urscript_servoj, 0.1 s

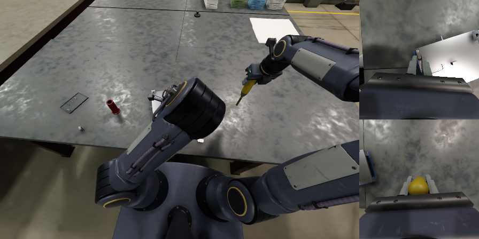R joints -13 13 -13 94 -15 50 -5, 521 -259 263, 38 7 -92, 16 -99 -1, 34. L joints -65 63 -60 110 8 40 97, 425 162 69, 8 45 -89, 99 -10 4, 12. Torso joints 454. Base. Camera 40 6 691, 51 6 -86, 11 -99 0
servoj([-0.2206, 0.2309, -0.2331, 1.6473, -0.2653, 0.8807, -0.0952]) # right
rq_move(176) # right
servoj([-1.1397, 1.1040, -1.0539, 1.9274, 0.1465, 0.6968, 1.6875]) # left
rq_move(227) # left
set_torso([0.454])
set_base([0.000, 0.000, 0.0000])

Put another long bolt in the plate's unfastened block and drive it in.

servoj([-0.2217, 0.2295, -0.2329, 1.6461, -0.2664, 0.8836, -0.0943]) # right
rq_move(254) # right
servoj([-1.1466, 1.0955, -1.0613, 1.9275, 0.1421, 0.7063, 1.6859]) # left
